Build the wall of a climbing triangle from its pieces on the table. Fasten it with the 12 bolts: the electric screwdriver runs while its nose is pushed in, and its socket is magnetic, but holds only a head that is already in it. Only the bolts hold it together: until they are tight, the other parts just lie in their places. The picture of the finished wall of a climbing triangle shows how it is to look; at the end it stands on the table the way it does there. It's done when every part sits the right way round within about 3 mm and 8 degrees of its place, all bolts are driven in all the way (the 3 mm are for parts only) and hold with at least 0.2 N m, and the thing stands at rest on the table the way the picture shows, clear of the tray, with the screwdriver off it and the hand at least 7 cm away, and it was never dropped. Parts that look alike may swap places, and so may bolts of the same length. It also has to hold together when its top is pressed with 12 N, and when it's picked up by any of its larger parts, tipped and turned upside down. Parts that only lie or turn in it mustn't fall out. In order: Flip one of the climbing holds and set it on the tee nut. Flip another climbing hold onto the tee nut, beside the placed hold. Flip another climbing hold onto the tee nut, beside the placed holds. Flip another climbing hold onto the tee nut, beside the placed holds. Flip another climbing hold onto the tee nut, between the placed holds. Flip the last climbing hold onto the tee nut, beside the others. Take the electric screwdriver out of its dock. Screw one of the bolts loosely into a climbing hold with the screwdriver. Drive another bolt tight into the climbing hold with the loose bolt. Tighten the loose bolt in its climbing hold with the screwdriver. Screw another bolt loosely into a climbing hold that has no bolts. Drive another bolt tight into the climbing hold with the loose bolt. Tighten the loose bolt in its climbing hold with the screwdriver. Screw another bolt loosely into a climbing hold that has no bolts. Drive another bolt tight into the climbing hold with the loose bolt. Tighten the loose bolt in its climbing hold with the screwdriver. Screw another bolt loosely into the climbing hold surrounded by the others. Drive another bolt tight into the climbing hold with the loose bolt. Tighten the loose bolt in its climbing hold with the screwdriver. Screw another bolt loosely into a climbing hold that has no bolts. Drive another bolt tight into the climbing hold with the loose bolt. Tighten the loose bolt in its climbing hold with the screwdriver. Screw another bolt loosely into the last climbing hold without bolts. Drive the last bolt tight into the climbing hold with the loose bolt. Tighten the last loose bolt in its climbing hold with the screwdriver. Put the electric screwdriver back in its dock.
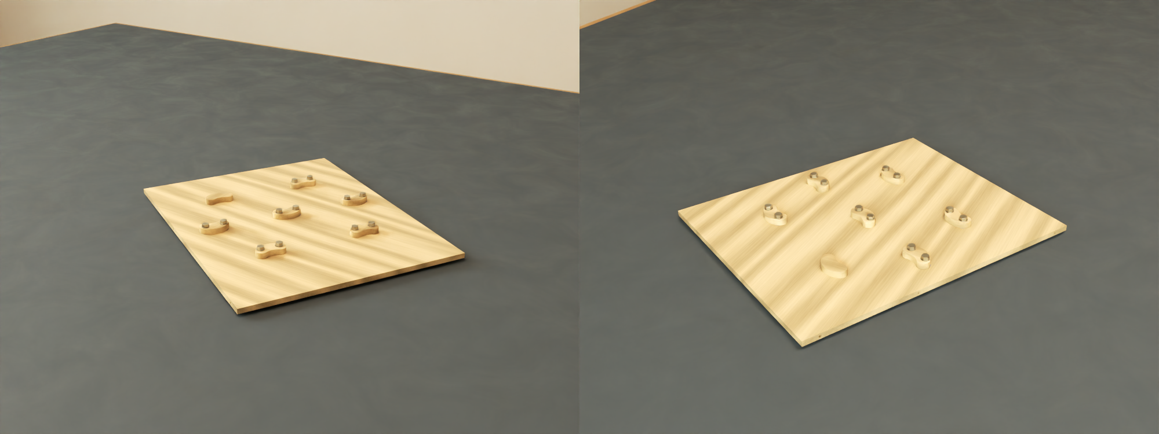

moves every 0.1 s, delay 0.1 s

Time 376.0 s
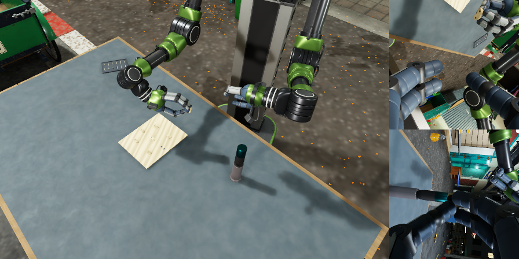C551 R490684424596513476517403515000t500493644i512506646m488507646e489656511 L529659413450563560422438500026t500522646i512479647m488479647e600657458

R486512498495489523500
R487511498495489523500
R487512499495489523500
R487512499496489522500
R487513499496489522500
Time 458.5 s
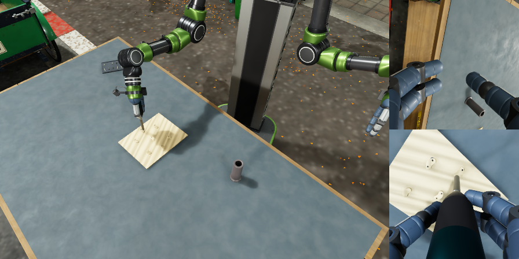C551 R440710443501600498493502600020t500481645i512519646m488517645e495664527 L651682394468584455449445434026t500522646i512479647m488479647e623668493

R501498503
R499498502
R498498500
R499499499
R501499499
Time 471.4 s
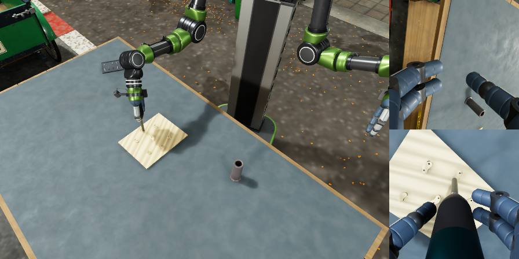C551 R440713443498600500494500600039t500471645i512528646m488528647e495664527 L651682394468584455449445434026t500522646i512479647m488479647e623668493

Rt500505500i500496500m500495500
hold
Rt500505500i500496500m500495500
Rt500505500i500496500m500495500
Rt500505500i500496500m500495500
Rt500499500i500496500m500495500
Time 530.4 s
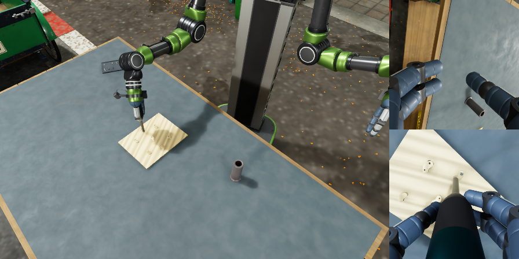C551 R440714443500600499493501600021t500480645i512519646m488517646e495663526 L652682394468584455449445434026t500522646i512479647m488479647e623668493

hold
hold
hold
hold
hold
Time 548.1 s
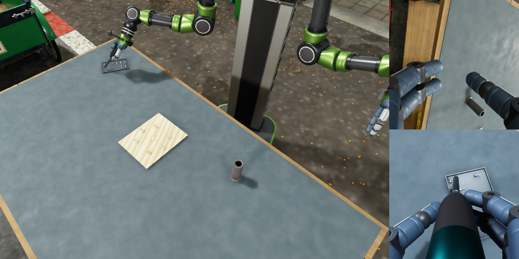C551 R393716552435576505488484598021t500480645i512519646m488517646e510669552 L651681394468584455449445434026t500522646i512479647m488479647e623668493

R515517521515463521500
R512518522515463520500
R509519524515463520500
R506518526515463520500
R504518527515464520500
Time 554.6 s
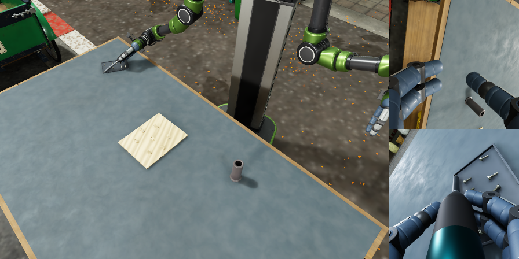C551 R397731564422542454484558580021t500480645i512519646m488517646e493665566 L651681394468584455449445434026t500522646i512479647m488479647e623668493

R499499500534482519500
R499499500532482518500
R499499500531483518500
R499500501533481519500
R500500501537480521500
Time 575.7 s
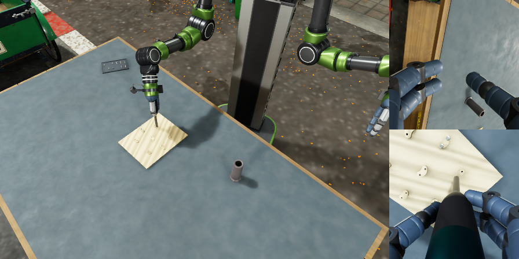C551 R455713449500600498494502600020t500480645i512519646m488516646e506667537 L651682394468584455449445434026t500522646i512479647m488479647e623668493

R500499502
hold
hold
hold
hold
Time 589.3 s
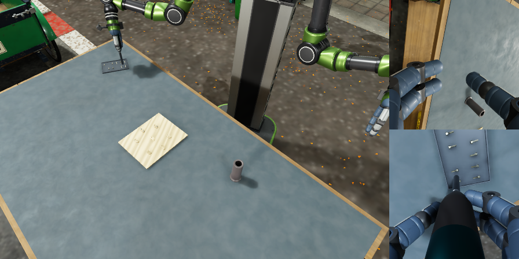C551 R398711562500600499485501599020t500480645i512519646m488516646e478661560 L651681394469584455449445434026t500522646i512479647m488479647e623668493

R492508500
R493508500500503499500
R496507499500510500500
R497505498500520500500
R497503495500533500500
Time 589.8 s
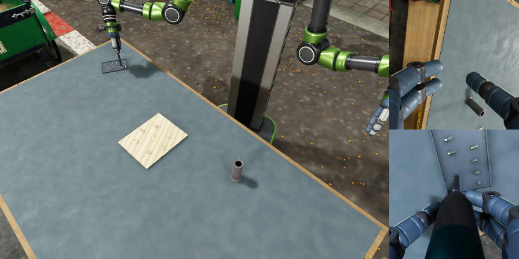C551 R395714562501600499487501599020t500480645i512519646m488516646e476660560 L651681394469584455449445434026t500522646i512479647m488479647e623668493

R496501493500544500500
R495500492499551501500
R495500491499554501500
R494500491499556501500
R494500491500556501500
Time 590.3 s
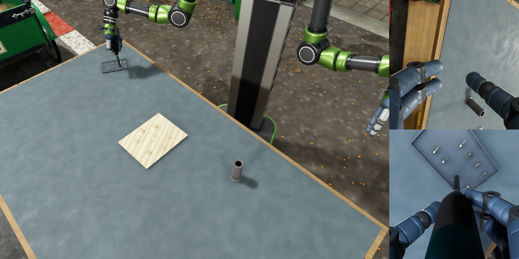C551 R393714560501600499541501591020t500480645i512519646m488516646e484663558 L651681394468584455449445434026t500522646i512479647m488479647e623668493

R493500490500554501500
R492500491500548502500
R490500492499535502500
R488500494500522502500
R487500495500511501500
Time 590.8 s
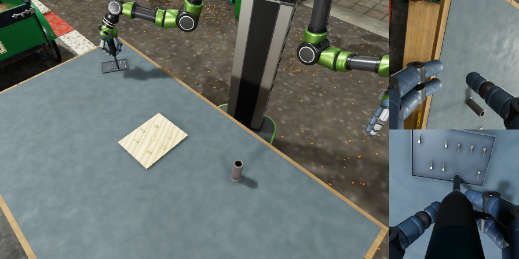C551 R390714556500600499589501546020t500480645i512519646m488516646e491666554 L651682394468584455449445434026t500522646i512479647m488479647e623668493

R486500496
R486499496
R486499497
R486500497
R486500497
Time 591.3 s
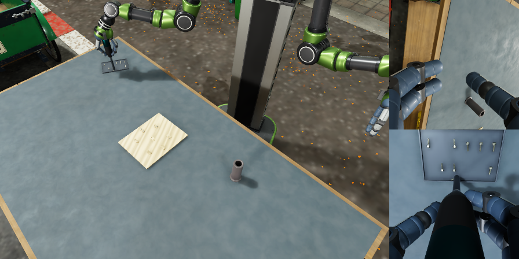C551 R384714554499600499593501537020t500480645i512519646m488516646e488665553 L651681394468584455449445434026t500522646i512479647m488479647e623668493

R486500496
R486500496
R486500496
R486500497
R486499497
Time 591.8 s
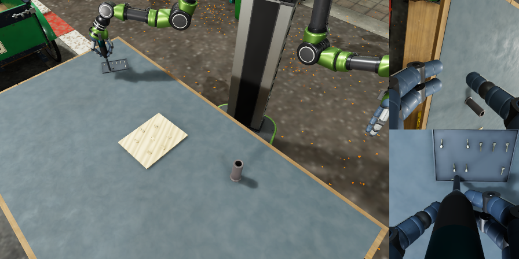C551 R379714553499600499593501537020t500480645i512519646m488516646e482663553 L651681394468584455449445434026t500522646i512479647m488479647e623668493

R487499497
R489499497
R491498497
R495496498
R497494498
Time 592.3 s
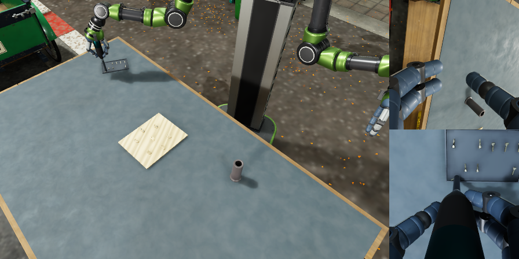C551 R374714551499600499593501537020t500480645i512519646m488516646e477661553 L651681394468584455449445434026t500522646i512479647m488479647e623668493

R498492499
R500490499500499501500
R504491498502494504500
R508493496505488507500
R515495493510479511500
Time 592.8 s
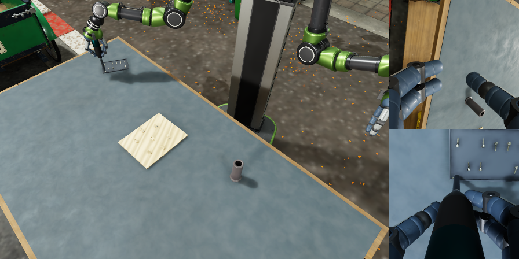C551 R373712551498600499592502538020t500480645i512519646m488516646e477661553 L651681394469584455449445434026t500522646i512479647m488479647e623668493

R520497491513471514500
R526498491516464517500
R529500492518460519500
R531502495518459520500
R530504498519459520500
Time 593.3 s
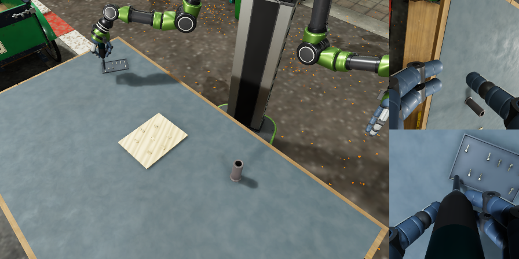C551 R380712548478597512571507570020t500480645i512519646m488516646e491666551 L651681394469584455449445434026t500522646i512479647m488479647e623668493

R529506503518459520500
R528508506518460519500
R525511509518461519500
R523513511517461519500
R521514514517462518500
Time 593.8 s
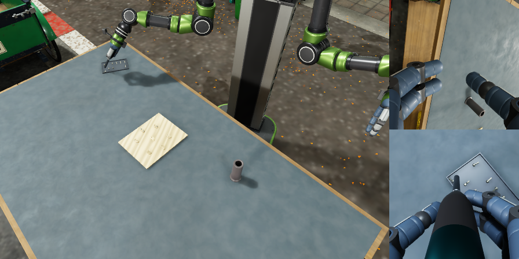C551 R390714548446583515523498597020t500480645i512519646m488516646e510669551 L651681394469584455449445434026t500522646i512479647m488479647e623668493

R519514517517462518500
R517514519517462518500
R515515522517462518500
R512516524517462518500
R509516525517462518500
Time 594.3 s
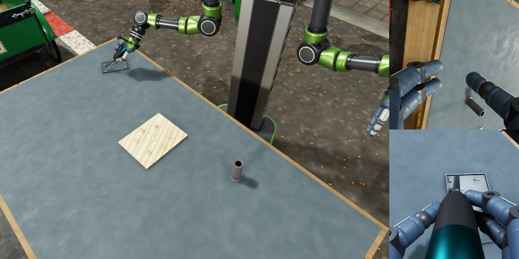C551 R397720554424565499477475594020t500480645i512519646m488516646e517669550 L651682394468584455449445434026t500522646i512479647m488479647e623668493

R506517526517462518500
R504517527517462518500
R501517527517463517500
R498515526516465516500
R497511521513471513500
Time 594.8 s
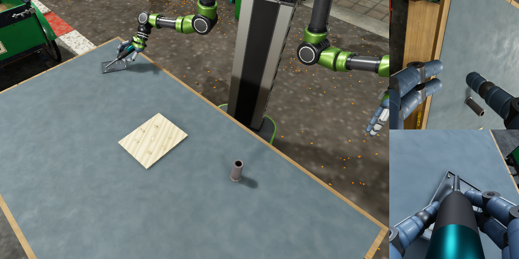C551 R399727563418549471445446564020t500480645i512519646m488516646e510669554 L651681394468584455449445434026t500522646i512479647m488479647e623668493

R497507516510478510500
R499503510
hold
R501499502502498501500
hold
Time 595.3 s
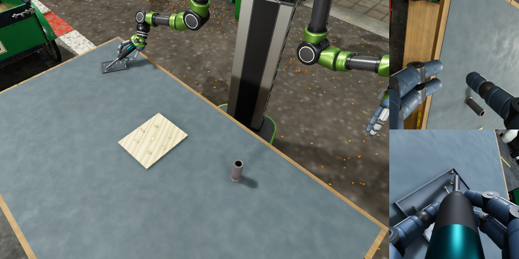C551 R398730569422544455439432539020t500480645i512519646m488516646e501667560 L651681394468584455449445434026t500522646i512479647m488479647e623668493

hold
hold
hold
hold
hold
hold
hold
Rm500485494
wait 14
R501500500
R501501498
R501502495
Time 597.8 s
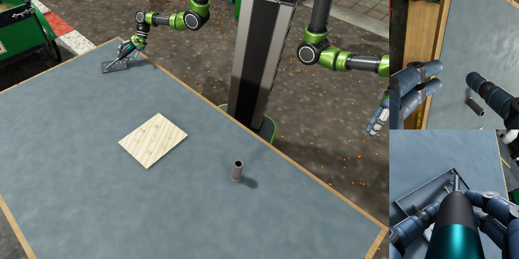C551 R398730569422544455439431538020t500480645i512519646m488516646e501667559 L651681394468584455449445434026t500522646i512479647m488479647e623668493

R501503493
R501503493
R500503494
R498502496
R497501497
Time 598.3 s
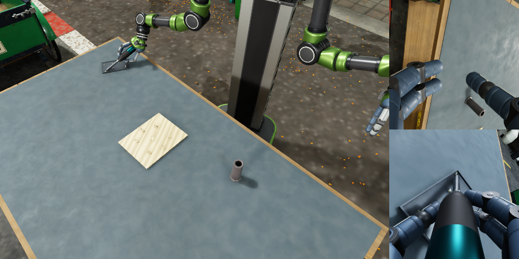C551 R398731566422544455439431538020t500480645i512519646m488516646e502668559 L651681394468584455449445434026t500522646i512479647m488479647e623668493

R496500497
R496499497
R497499497
hold
R499499498
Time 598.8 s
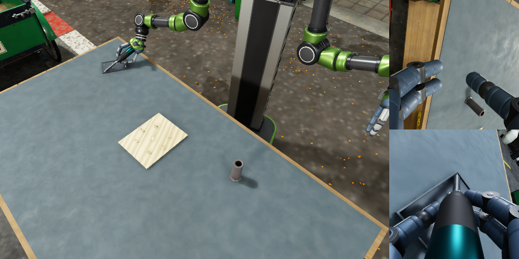C551 R397732565422544455439431538020t500480645i512519646m488516646e501667559 L651681394468584455449445434026t500522646i512479647m488479647e623668493

R500499498
R500499498496502497500
R500499498487506492500
R500499499477511486500
R500499499469516481500
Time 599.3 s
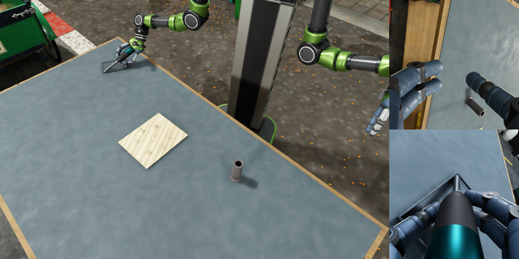C551 R397732565422544455438436545020t500481645i512519646m488516646e500667559 L651681394468584455449445434026t500522646i512479647m488479647e623668493

R500499499463519477500
R500498499460521476500
R500498499458522475500
R501498499458522475500
R500498499458522475500
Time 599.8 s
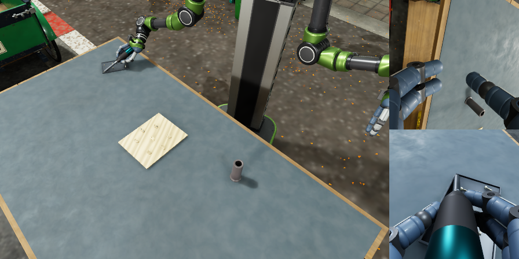C551 R396731564423543453443487581020t500481645i512519646m488516646e494666564 L651681394468584455449445434026t500522646i512479647m488479647e623668493

R501498499459522475500
R501498499459522475500
R500498500459522475500
R501499500463520477500
R501499501469517481500
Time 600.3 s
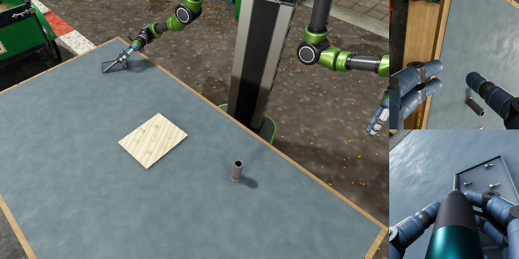C551 R396731564423542452475549584020t500481644i512519646m488516646e491664567 L651681394468584455449445434026t500522646i512479647m488479647e623668493

R502499501482510488500
R503499502496502497500
R503500502511494507500
R502500502525487515500
R501500501532483519500
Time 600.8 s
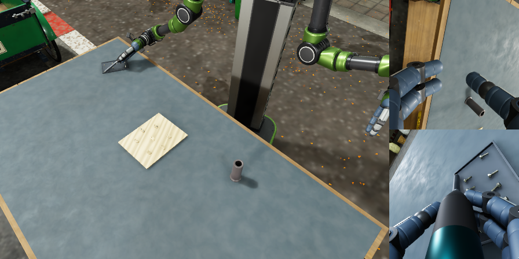C551 R397731564423542452486562577020t500481644i512519646m488516646e492665567 L651681394468584455449445434026t500522646i512479647m488479647e623668493

R500500500534482520500
R500500499532482519500
R499500499531483518500
R499500500532482518500
R499500501535481520500
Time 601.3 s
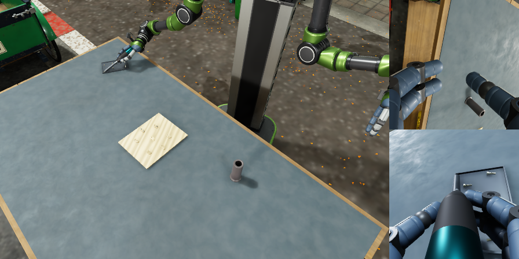C551 R397731564423542453456517588020t500481644i512519646m488516646e492665566 L651681394468584455449445434026t500522646i512479647m488479647e623668493

R500500501538479522500
R500500501540478523500
R500499501541477524500
R500499502541477524500
R500498502536480521500
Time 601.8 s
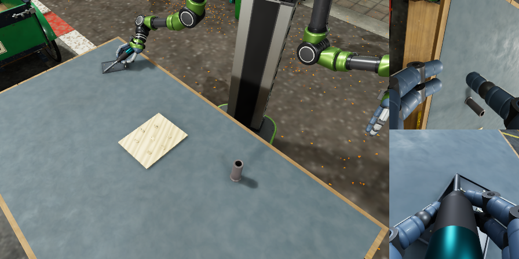C551 R397732564423544454437459566020t500481644i512519646m488516646e496666563 L651681394469584455449445434026t500522646i512479647m488479647e623668493

R501496502528485516500
R502495503518490510500
R503493503
R503491502504498501500
R503489500501501499500
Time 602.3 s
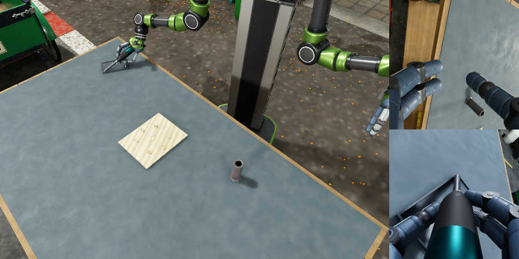C551 R397731565423545454438432538020t500480645i512519646m488516646e501667559 L651681394469584455449445434026t500522646i512479647m488479647e623668493

R503485496500504495500
R503480490500509490500
R502474482500514483500
R500470474500519477500
R496467469500522473500
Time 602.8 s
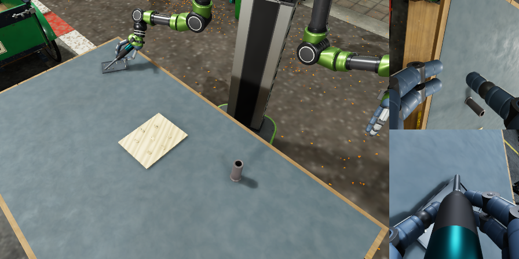C551 R398724561425554462434439544020t500480645i512519646m488516646e504668556 L651681394469584455449445434026t500522646i512479647m488479647e623668493

R494468466500524470500
R491468465500526468500
R487469465500528466500
R482471465500530464500
R477472466500531462500
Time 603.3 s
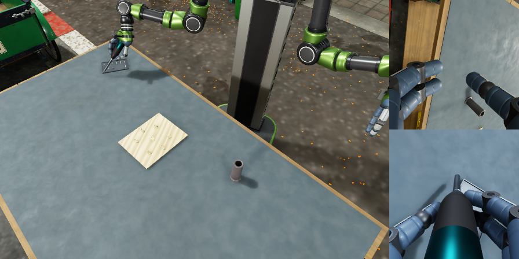C551 R394713549444581484434467567020t500481644i512519646m488516646e499668554 L651681394469584455449445434026t500522646i512479647m488479647e623668493

R473475467500531461500
R471478471500531461500
R473481476500529464500
R478485482500524471500
R485489488500517479500
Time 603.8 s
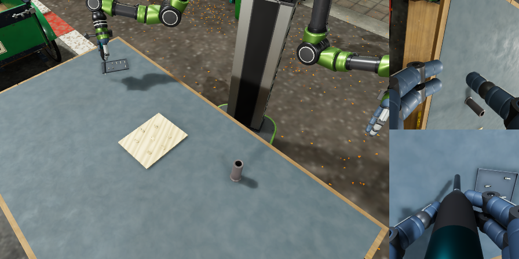C551 R384706537488599498457496590020t500481644i512519646m488516646e472658552 L651681394469584455449445434026t500522646i512479647m488479647e623668493

hold
hold
hold
R501497500499501500500
hold
